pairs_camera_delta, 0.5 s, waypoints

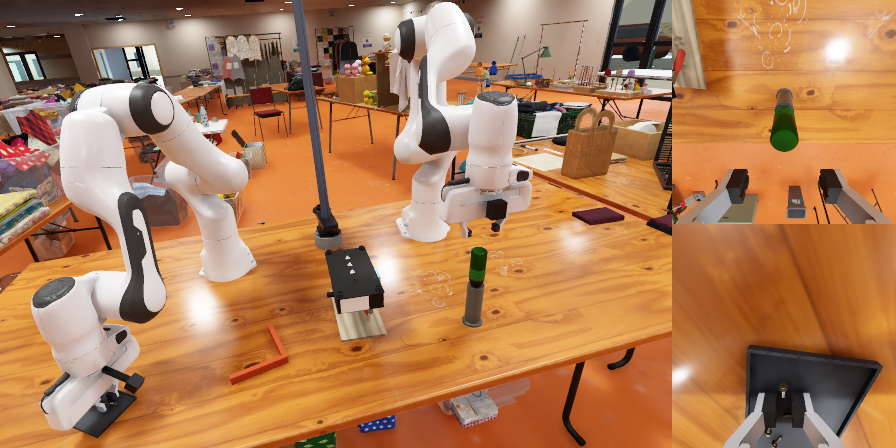R -482 370 786, 8 90 43, -23 44 -87, 12. L 325 11 829, 7 90 43, 97 -17 19, 60. Camera 651, -7 -90 -43

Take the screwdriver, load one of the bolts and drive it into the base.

R: position x=+1 y=+1 z=+0 grip=-4 | L: position x=+0 y=+0 z=+0
